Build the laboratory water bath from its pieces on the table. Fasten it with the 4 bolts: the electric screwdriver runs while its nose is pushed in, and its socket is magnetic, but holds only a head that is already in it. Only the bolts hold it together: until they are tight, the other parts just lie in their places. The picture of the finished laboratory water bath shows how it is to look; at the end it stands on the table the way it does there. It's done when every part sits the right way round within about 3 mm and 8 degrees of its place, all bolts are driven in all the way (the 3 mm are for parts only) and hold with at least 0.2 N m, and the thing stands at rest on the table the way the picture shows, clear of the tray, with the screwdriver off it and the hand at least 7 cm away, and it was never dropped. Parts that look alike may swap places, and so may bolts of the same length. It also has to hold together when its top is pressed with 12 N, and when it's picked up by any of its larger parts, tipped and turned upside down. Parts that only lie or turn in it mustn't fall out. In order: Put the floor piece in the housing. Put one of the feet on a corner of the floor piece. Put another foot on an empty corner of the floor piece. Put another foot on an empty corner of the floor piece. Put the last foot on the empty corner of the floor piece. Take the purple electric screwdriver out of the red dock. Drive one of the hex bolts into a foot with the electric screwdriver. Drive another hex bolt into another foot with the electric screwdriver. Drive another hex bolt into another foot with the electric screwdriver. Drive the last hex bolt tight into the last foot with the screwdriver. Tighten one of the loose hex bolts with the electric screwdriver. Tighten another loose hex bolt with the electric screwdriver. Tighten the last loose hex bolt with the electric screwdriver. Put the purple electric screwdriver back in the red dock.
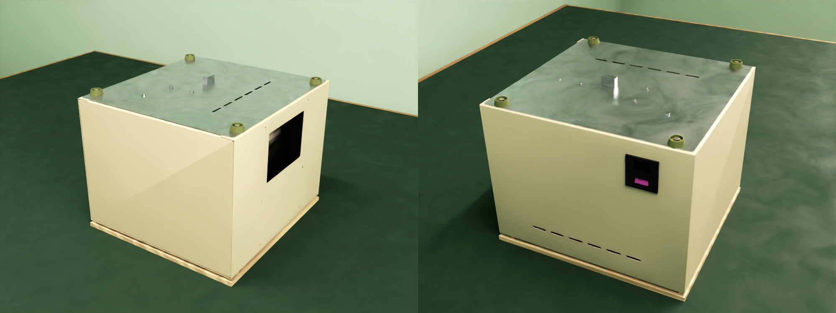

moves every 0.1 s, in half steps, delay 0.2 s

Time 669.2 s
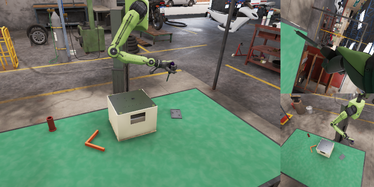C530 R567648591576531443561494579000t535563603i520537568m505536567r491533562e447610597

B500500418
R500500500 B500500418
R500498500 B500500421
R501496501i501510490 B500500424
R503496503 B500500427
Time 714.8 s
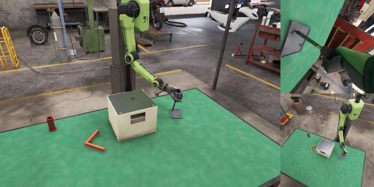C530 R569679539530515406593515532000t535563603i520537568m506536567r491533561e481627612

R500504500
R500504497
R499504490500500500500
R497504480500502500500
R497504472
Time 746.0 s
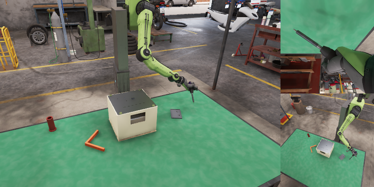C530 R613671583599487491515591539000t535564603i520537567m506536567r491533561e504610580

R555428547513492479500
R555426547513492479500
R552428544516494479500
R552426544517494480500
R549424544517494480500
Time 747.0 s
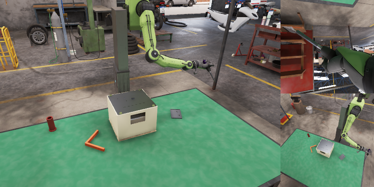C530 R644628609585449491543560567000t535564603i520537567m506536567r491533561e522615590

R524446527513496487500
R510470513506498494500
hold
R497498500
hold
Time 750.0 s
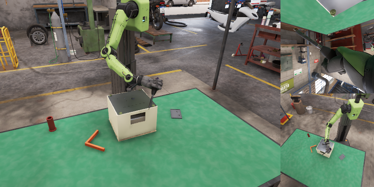C530 R520621487542444428584554507000t535564603i520538567m506536567r491534561e443608577

R508496506 B500500424
R513494507 B500500426
R515494507 B500500430
R517494509 B500500434
R521494507 B500500439
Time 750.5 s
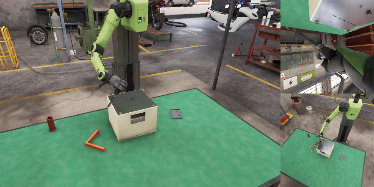C530 R463620485517444419582554480000t535564603i520538567m506536567r491534561e414609596

R524492507500500497500m499509495 B500500444
R527490507 B500500449
R527492507 B500500455
R528494509499500499500 B500500461
R530492507 B500500468
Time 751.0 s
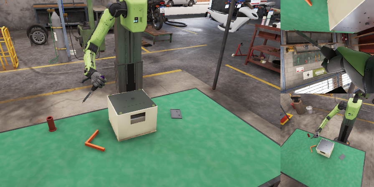C530 R434619492501444417577553465000t535564603i520538567m505537567r491534561e404610609

R531490506499500499500 B500500474
R532492505 B500500481
R531492503499500499500m500508494 B500500488
R531492503497500497500 B500500494
R531494503
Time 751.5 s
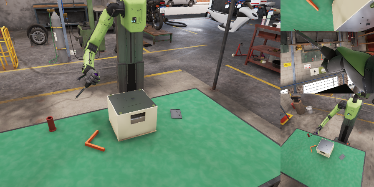C530 R424617499491442419574551456000t535564603i520538567m505536567r491534561e402614621

R525494503
R516496504501500499500
R508496503m500509495
R503498503500500500500
Rr498510492
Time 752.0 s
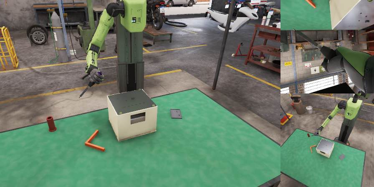C530 R429616500490442419574549455000t535564603i520538567m505536567r491534561e405616621

hold
hold
Rr499510492
Ri501509489m501508494
hold
hold
hold
Rr500510492
Rm500509495
hold
hold
Rm499508494
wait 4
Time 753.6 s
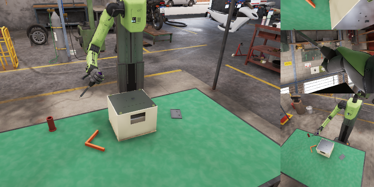C530 R429616500490442419574549455000t535564603i520537567m505536567r491534561e405616621

hold
R503498497501500499500m500509495
R516496482504502487500r499510492
R531492463507504473500
R541490454510504468500
R544490451510504468500
R543490452512504469500
R543490452513504468500
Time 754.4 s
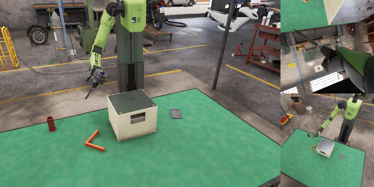C530 R436615492476449417581536455000t535564603i520537567m505536567r491534561e417619614

R544490454516502468500
R546490452516502468500
R550492451517502469500
R551494452519502470500
R551502455520500472500i501509490
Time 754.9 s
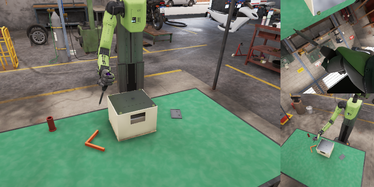C530 R446614479463467413588518455000t535564603i520537567m505536567r491534561e430618603

R551512458523500475500
R547524468526502480500
R540534478524500485500
R530538488521500490500r498510493
R520530495514500494500
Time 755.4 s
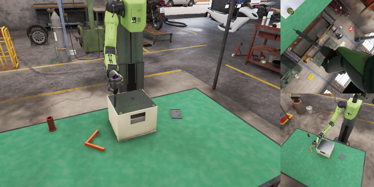C530 R460618465456497410590505456000t535564603i520538567m505537567r491534561e445611590

R508516500509500497500
Rm500508494
R503498503
hold
Rr500510492
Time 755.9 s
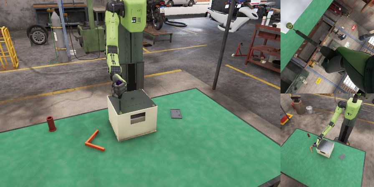C530 R463624464456506410590505456000t535564603i520538568m505537567r490534562e447610588

hold
hold
hold
Ri501509489
hold
hold
hold
hold
hold
hold
hold
hold
Rr499509492
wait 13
R501500501
R501504501
R501508501
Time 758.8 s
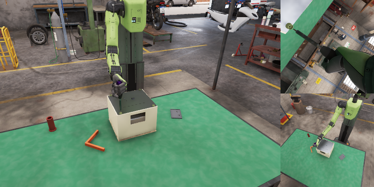C530 R463624464456506410590505456000t535564603i520538567m506536567r491534561e447610588

R503508500
R503508500m500509495
R501506501
hold
R500502500
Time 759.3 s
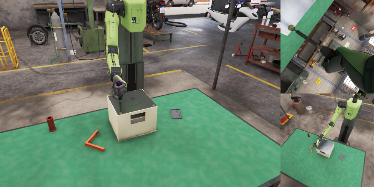C530 R463627464456506410590506457000t535564603i520538567m506536567r491534561e447610588

R500504500
hold
R501504501
hold
hold
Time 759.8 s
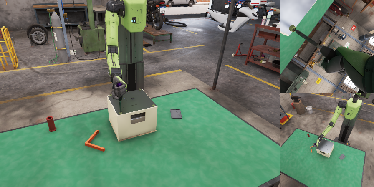C530 R463627464456506410590505456000t535564603i520538567m506537567r491534561e448609588

Rr499510492
hold
hold
hold
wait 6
Ri500509489m499508494
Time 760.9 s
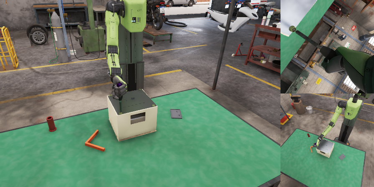C530 R463627464456506410590505457000t535564603i520537567m505536567r490534561e448609588

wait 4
R499500501m500509495
R499494501i501509490
R499492501
Rr500510492
R500496503
R500500503m501508494
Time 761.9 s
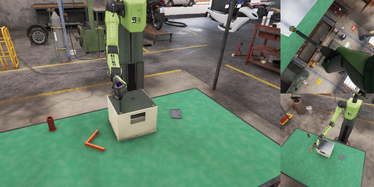C530 R463627464456506410590506456000t535564603i520538567m505536567r490534561e447610588

hold
R500502500
R500502500
R501502501
R501502501r499510492
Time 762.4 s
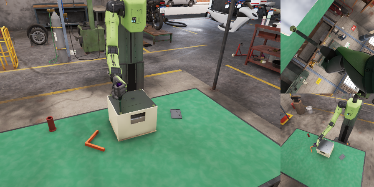C530 R463627464456506410590506456000t535564603i520538567m506536567r491534561e447610588

Ri501509489
Rm499509495
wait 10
Rr498510492
hold
Rm500508494
R501498501i502509490
R501496501
R501494501
R503496503r500510493
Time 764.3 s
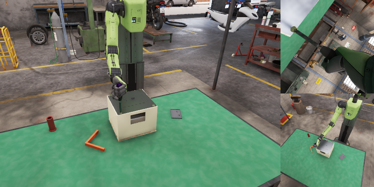C530 R463628464456506410590505456000t535564603i520537567m505536567r490534561e447610588

hold
R501500501i501509490
R501502501
R501502501
R501502501m501509495
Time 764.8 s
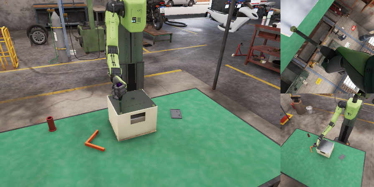C530 R463628465456506410590505457000t535564603i520538567m505536567r491534561e447610588

R501502501i500509489
R501502501
R500500503
R499498501m499508495
R497498500
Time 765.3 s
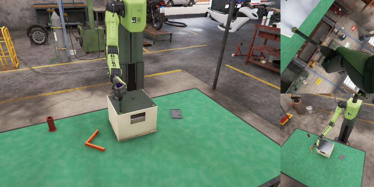C530 R463628465456506410590505457000t535564603i520538567m506537567r491534561e447610588

hold
R500500503
R500500506m500508494r499510492
hold
R499498504
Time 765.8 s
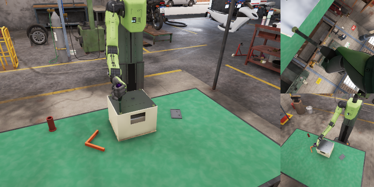C530 R462628465456506410590505456000t535564603i520538567m505537567r491534561e447610588

R499498501
hold
hold
R504500501
R507500501
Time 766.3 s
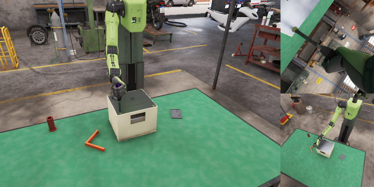C530 R462628465456506410590505456000t535564603i520538567m506536567r491534561e446610589

hold
Rr498510492
hold
Ri501509489
hold
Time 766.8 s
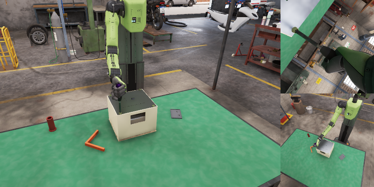C530 R462628465456506410590505456000t535564603i520538567m506536567r490534561e447610588

hold
Rr499510492
hold
hold
Rm500509495
Rr500510492
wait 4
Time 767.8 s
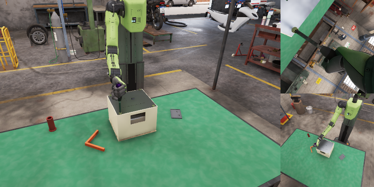C530 R462628465456506410590505456000t535564603i520538567m506537567r491534561e447610589

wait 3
R503500500r499510493
R503502500
R500504500
R500506500
R499508499
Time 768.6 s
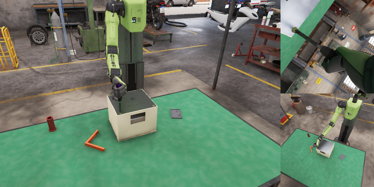C530 R462629464456506410590505456000t535564603i520538567m506537567r491534561e447610588

R499510499
R499510499
R500510497
R501508499r499509492
R501508501m499508494
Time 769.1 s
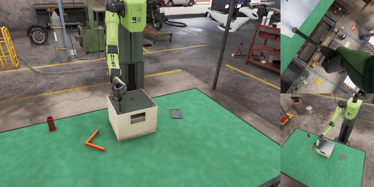C530 R462629464456507410590505456000t535564603i520538567m506537567r491534562e447609587

R500508503i502508489
R497510503m500508494
R496510501
R494510500
R494510500
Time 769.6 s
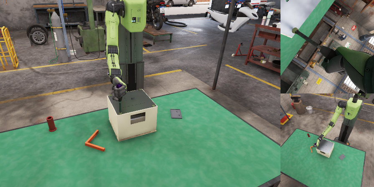C530 R463629464456506410590505456000t535564603i520537567m505536567r490534561e447609588

R496510499i501509489
hold
R497508497
R500508497
hold
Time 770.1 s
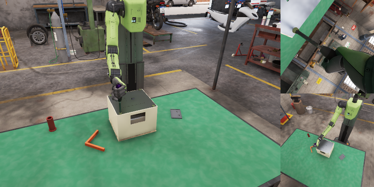C530 R462629464456507410590505456000t535564603i520537567m505536567r490534561e447609587

R500508500i501509489
R499508501
hold
hold
hold
